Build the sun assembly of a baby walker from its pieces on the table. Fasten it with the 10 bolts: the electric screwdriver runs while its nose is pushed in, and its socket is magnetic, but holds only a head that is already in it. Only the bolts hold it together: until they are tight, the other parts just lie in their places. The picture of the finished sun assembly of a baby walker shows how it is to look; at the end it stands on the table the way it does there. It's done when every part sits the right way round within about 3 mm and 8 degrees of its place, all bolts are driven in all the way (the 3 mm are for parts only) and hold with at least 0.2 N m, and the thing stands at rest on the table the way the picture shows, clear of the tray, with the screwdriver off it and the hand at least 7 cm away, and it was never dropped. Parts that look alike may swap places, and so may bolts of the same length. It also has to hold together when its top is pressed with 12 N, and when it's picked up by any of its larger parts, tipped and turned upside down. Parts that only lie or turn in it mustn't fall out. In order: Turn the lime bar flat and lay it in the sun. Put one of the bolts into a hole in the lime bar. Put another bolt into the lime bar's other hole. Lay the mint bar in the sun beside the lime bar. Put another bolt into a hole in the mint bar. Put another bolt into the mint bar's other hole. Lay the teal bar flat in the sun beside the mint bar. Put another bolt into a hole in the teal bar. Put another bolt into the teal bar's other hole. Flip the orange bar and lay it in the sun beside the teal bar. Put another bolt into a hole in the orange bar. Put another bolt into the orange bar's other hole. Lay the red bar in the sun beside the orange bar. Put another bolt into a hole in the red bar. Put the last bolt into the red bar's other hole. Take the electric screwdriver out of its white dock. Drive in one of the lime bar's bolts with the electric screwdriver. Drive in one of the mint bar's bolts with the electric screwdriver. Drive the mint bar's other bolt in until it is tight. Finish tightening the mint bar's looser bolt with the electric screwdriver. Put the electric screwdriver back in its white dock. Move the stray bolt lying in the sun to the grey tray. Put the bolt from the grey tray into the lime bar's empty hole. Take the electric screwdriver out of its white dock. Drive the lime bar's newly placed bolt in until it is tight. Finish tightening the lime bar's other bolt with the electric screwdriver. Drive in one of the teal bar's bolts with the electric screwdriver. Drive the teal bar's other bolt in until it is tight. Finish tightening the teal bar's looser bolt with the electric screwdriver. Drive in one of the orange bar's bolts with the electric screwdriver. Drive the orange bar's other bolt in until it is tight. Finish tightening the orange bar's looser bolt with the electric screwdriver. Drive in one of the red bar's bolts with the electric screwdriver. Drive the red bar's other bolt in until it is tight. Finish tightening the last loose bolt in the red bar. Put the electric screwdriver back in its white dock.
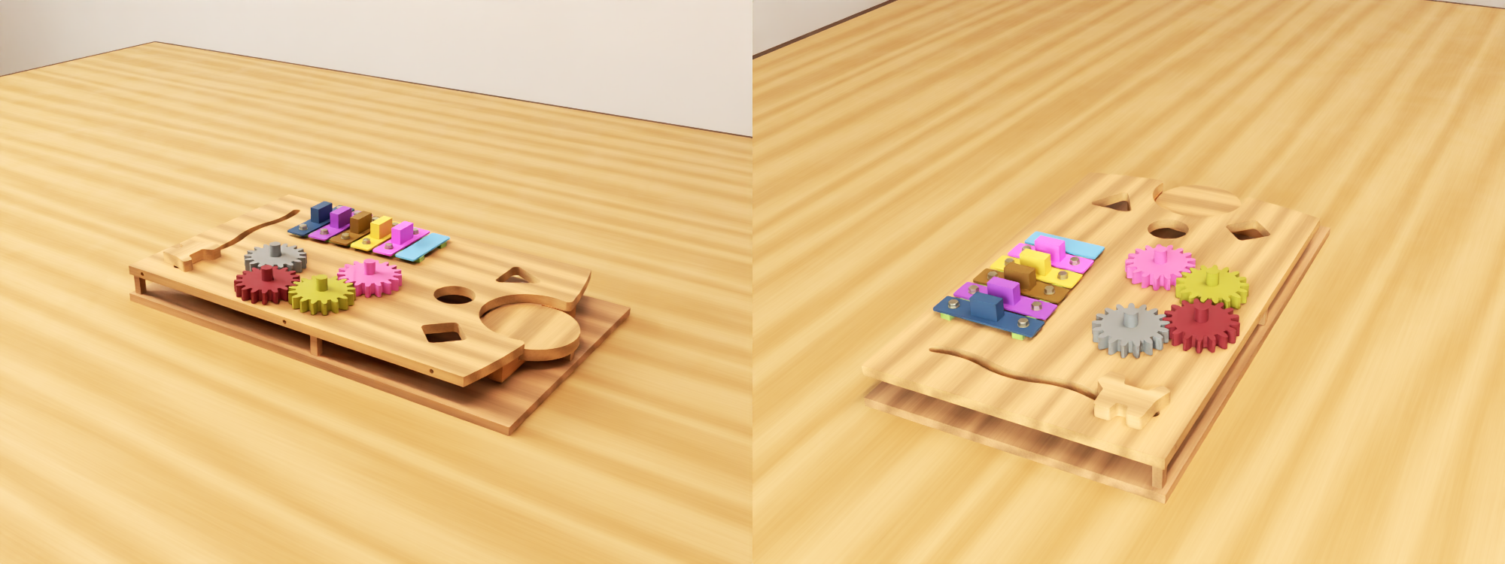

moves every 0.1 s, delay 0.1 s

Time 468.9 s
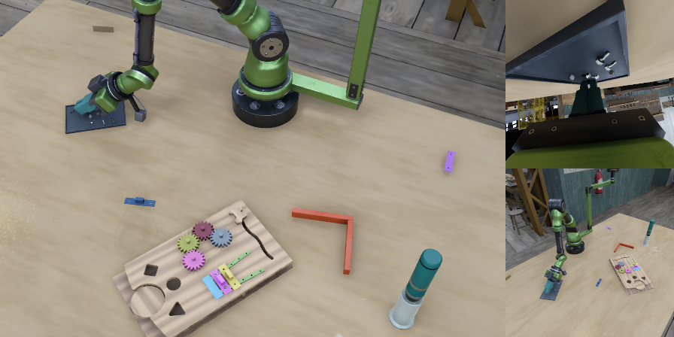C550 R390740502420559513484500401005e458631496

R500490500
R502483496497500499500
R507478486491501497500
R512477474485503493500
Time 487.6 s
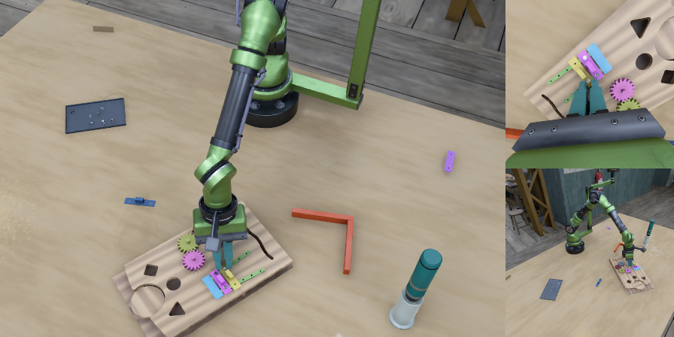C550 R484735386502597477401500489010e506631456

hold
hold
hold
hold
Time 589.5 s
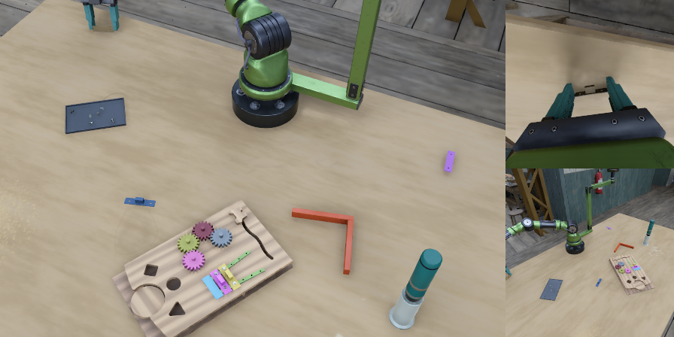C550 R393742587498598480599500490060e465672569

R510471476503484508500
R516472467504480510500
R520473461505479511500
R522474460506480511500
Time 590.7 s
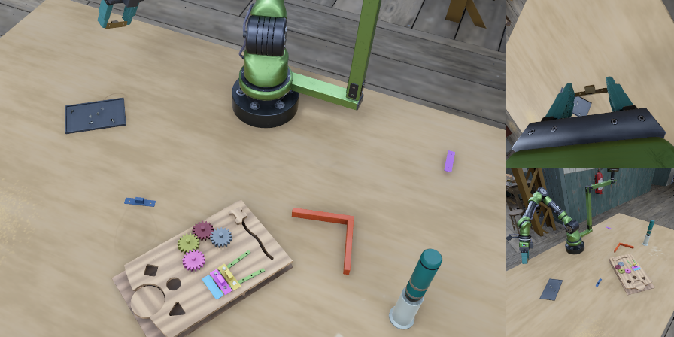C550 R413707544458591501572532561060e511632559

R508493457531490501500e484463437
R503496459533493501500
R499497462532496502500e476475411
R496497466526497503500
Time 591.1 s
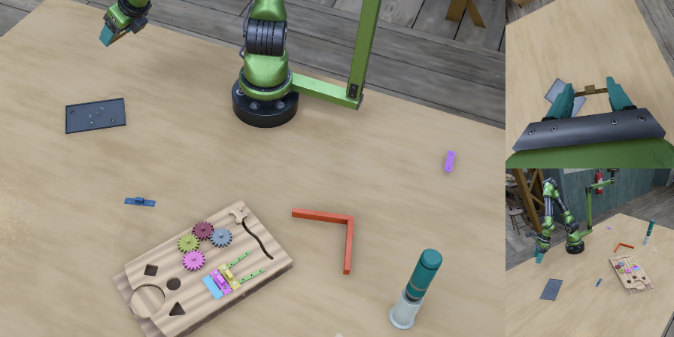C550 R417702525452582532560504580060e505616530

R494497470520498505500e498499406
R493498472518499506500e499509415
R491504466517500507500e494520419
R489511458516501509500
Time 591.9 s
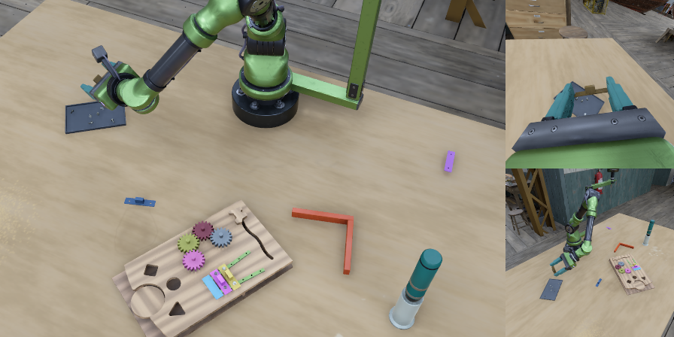C550 R409709490441538571564469570060e497631457

R484530461494506508500
R484530460491507507500
R484530459489508506500
R484529461487508506500
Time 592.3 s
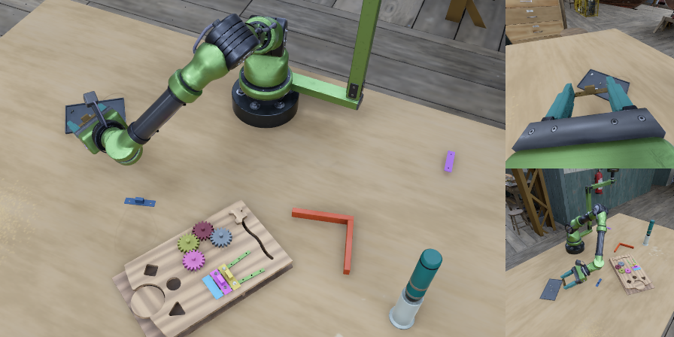C550 R402723472445537575575482564060e489648444

R488528468488507505500
R493525476491505503500
R497520486494503502500
R498516494
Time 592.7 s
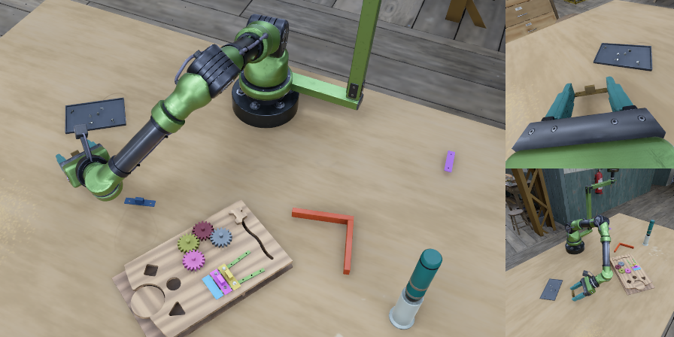C550 R396735458450546574582498557060e481660440

R499511498
R500506499
R500503500
hold
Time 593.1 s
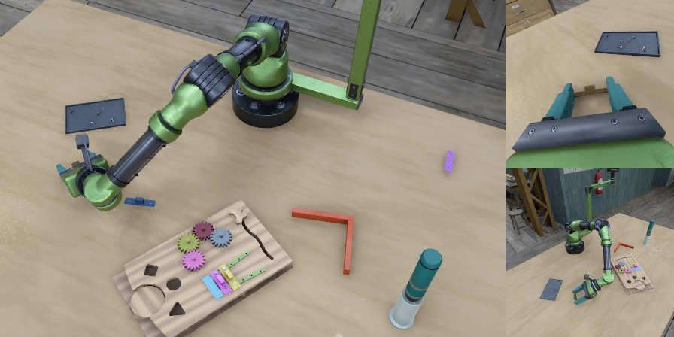C550 R396740456451547573583500556060e479663439

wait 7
R500500500500500500517
hold
hold
hold
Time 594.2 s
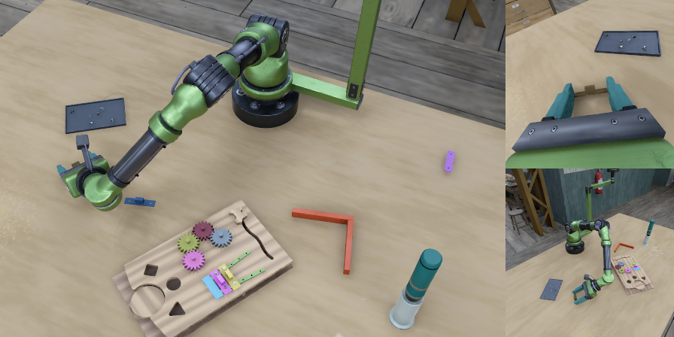C550 R396741456451547573583500556061e479663439

hold
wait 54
R500495500
R500489499500500500460
R501478499498501498460
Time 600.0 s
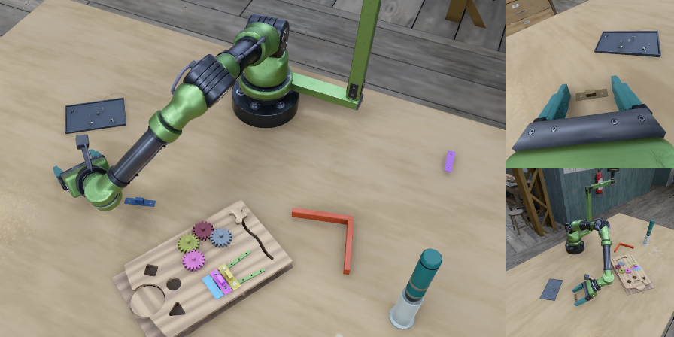C550 R396740456451547573583500556077e479663440

R501467499494502496460
R501471500487504490465
R502484500480504483500
R502496498476503480500
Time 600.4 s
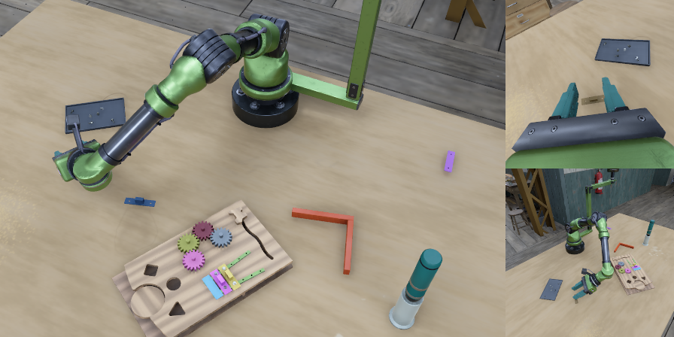C550 R396729456455554571584500554046e479651446

R503503495474501480500
R503502494472500482500
R503499494471500484500
R502502494474499486500
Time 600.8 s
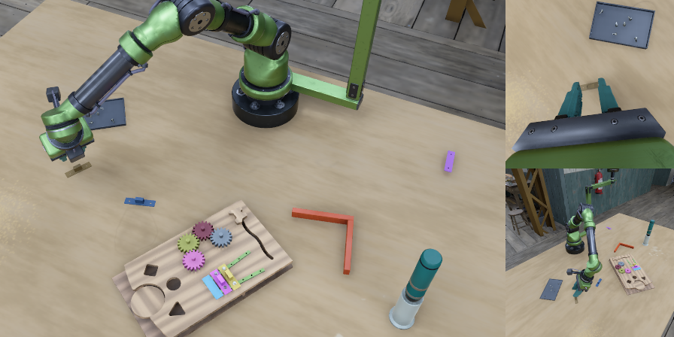C550 R398728454480590540585496553033e470638463

R502508494478499489500
R502514496483499492500
R501516499489499494500
R501513500494499496500
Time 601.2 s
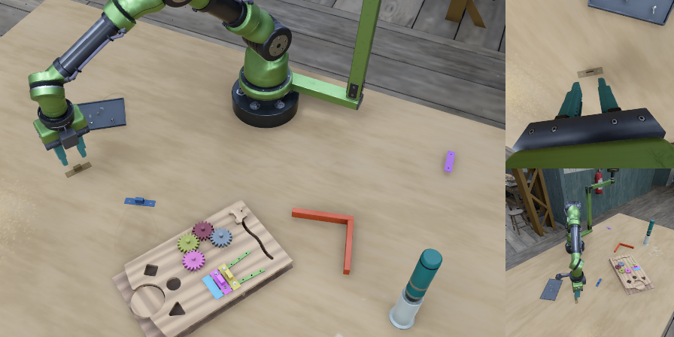C550 R398731452496600506584500555033e463635476

R501508500497499498500
R501505501
hold
hold
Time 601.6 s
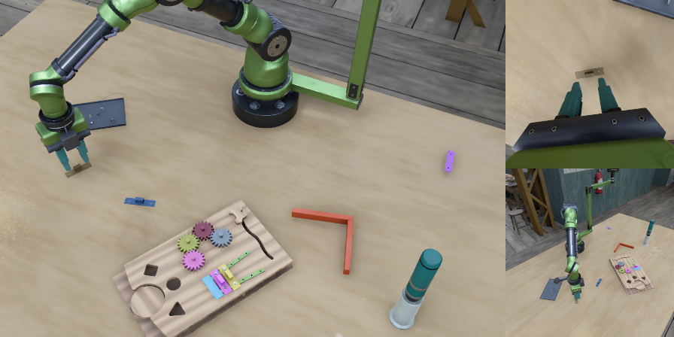C550 R399735452500600500583500556033e460636478

hold
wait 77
R500503500
R499509502
R499514503499500500500
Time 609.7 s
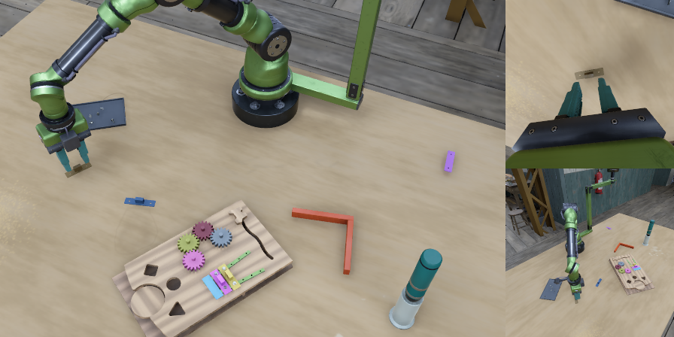C550 R399736452499600500583500556033e460636478

R500516502
R500515501500500500500
R499510500
R499505499
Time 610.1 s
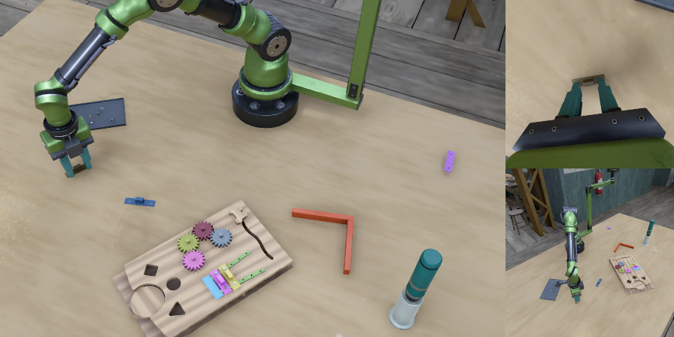C550 R399742453500600500583500556033e457639478

hold
R500500500
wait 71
R500500500500500500468
hold
hold
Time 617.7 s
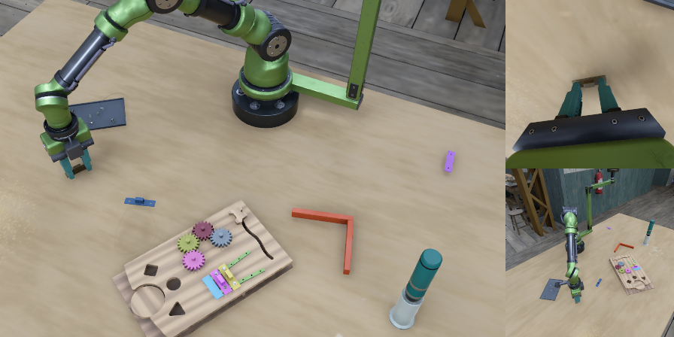C550 R398743453500600500583500556033e457639477

hold
hold
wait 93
R500499500
R500493500
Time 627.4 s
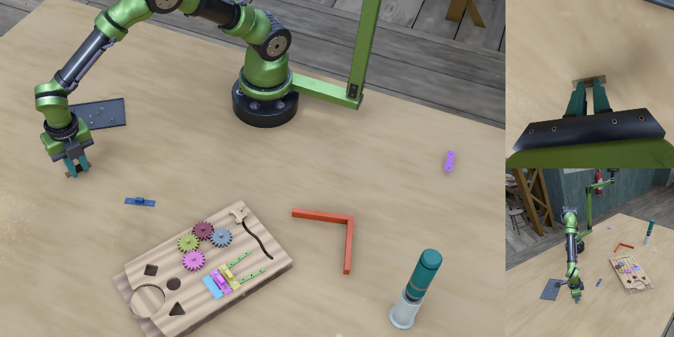C550 R398743453500600500583500556017e457639477

R502485499500499500500
R509477493500496500500
R517473485500492499500
R527475478501487499500
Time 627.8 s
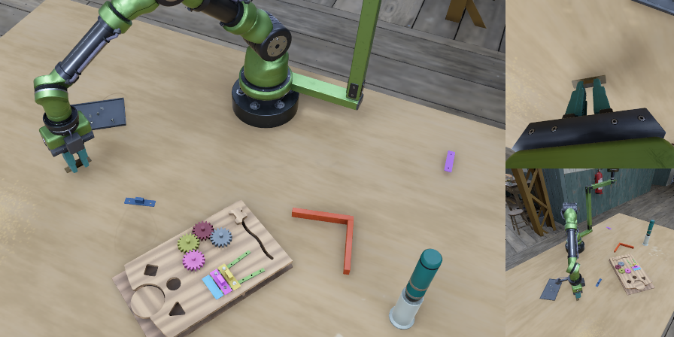C550 R400737451499600500581501558017e460636478

R535479474501484499500
R540484472502482498500
R542489472502481498500
R543494472502481498500
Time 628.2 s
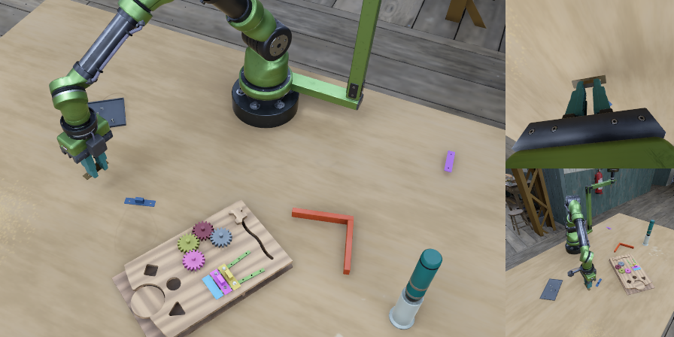C550 R417727438501600502563498578017e469629477

R544498472502481497500
R543500471502481497500
R543501471501480498500
R543500471501480498500
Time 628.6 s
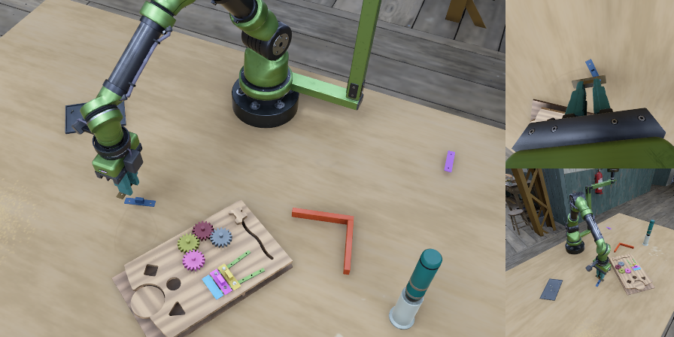C550 R436726425503600506537493593017e476627474

R543499470500480498500
R544500471500480499500
R545500473500481499500
R544500473499481499500e515502487
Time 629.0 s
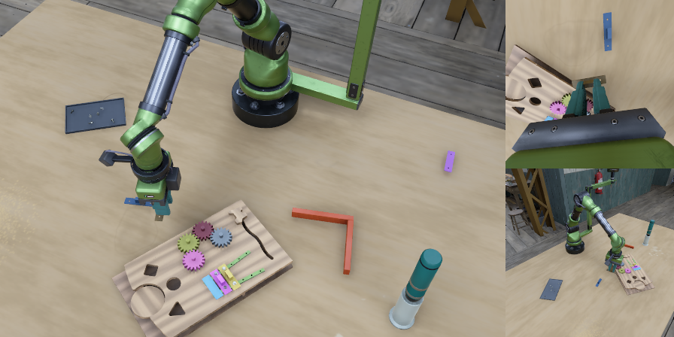C550 R453726414503600507510492599017e481627469

R543501472498480499500
R543501471498480500500
R543500471497480500500
R543501471497480500500
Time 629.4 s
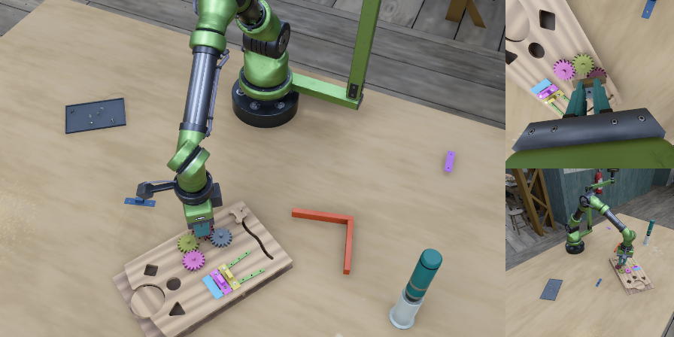C550 R475726400502600506475494597017e487629463

R541502472496480500500
R536502477496483500500
R529501482497487500500
R519505489498492500500
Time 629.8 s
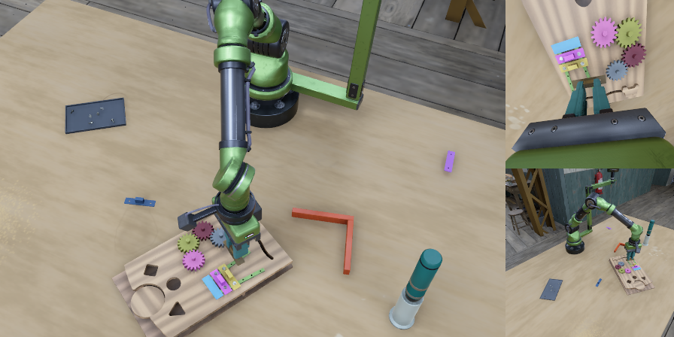C550 R492727388500600501450499586017e492632457

R509507495498496500500
R504507498499498500500
R502505500
hold
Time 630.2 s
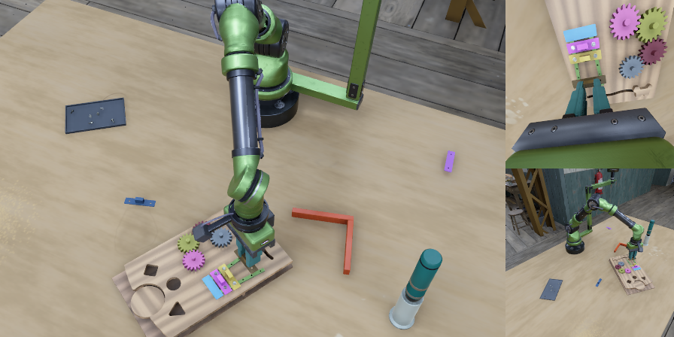C550 R496730386500600499444500583017e493634454

hold
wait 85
R498501498
R494504496
R491507494
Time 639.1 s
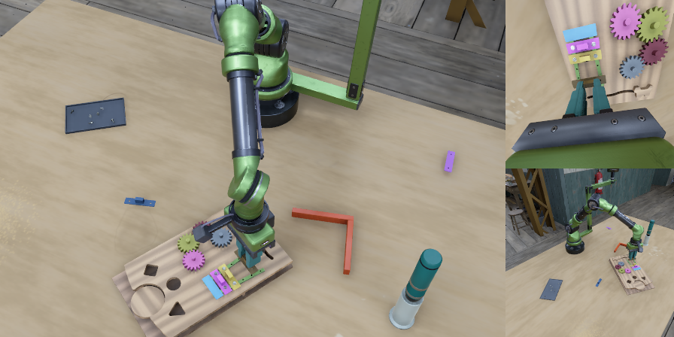C550 R496730386500600499444500583017e493635454

R490509493
R492508495500501500500
R496507497
R499505499
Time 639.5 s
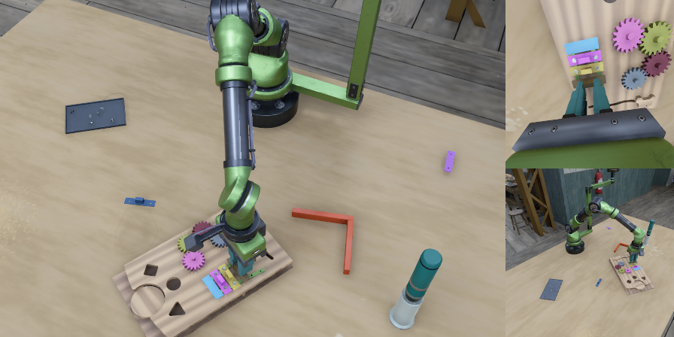C550 R492733383500600500445500583017e491638451

R500504500
R500503500
hold
hold
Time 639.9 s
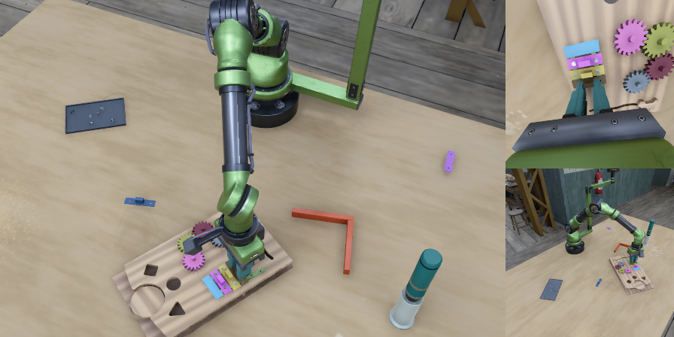C550 R492735383500600499445500584017e491639451

hold
hold
hold
hold
hold
hold
hold
hold
hold
hold
hold
hold
hold
hold
hold
hold
hold
hold
hold
hold
R501500501
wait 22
R500500500500500500514
R500500500500500500508
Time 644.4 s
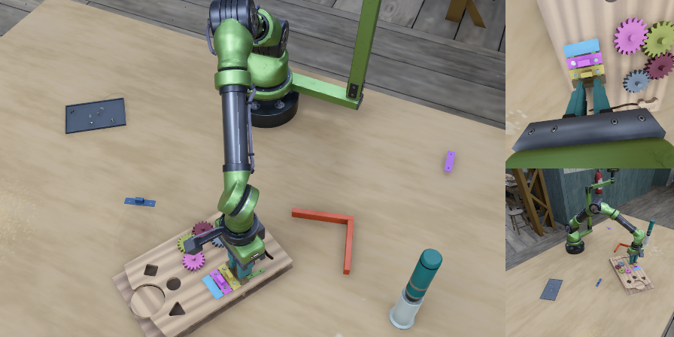C550 R492735383500600499445500584017e491639451

hold
hold
hold
hold
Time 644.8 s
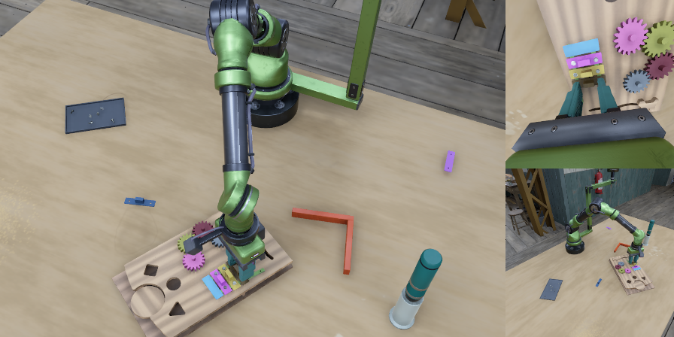C550 R492735383500600499445500584031e491639451

hold
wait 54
R500499500
R499494500
R498487501499501501487
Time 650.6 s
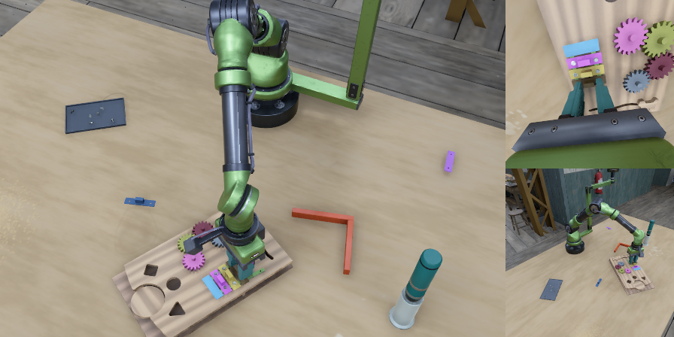C550 R492735383500600500445500584025e491639451

R491486504497504507500
R482489508493509514500
R473492513487513518500
R465493517481515518500
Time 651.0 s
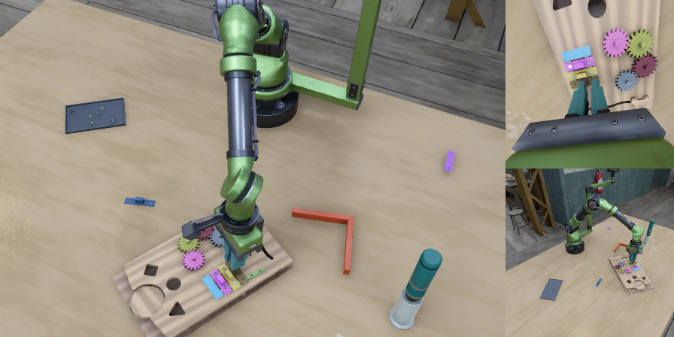C550 R488730385489599494451499587012e494633455

R462494523476511512500
R462495527474505505500
R465498530476497498500
R468500532480490494500
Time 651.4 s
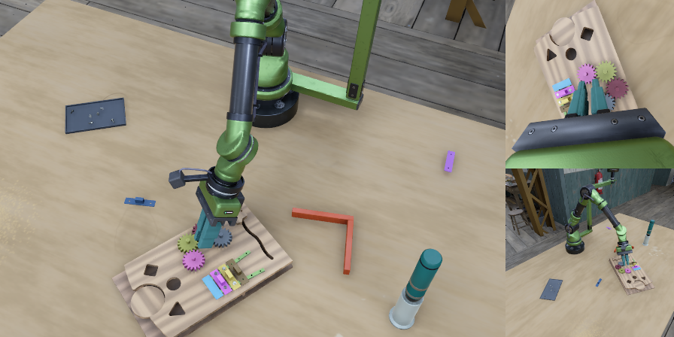C550 R471727395468588466464522591012e501622469

R467499533482488492500
R466496532482490492500
R468495534483495488500
R470495536485500482500
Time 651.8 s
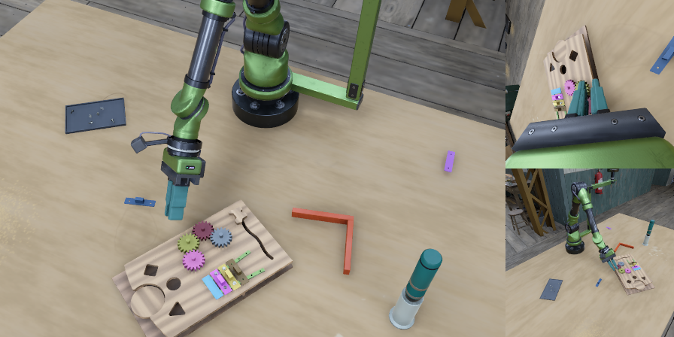C550 R456726410483576437456551574012e494618480

R473497540489505476500
R475498543494507471500
R477500544499508468500
R479502545504508467500
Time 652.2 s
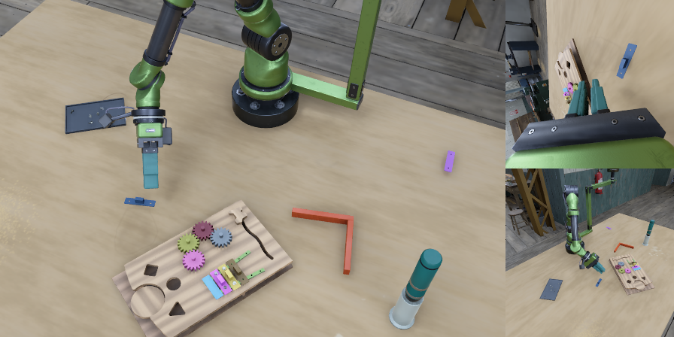C550 R444725428504566425482574564012e480621485

R480501546507507467500
R480500547510507468500
R479500547512509470500
R478501547514511471500
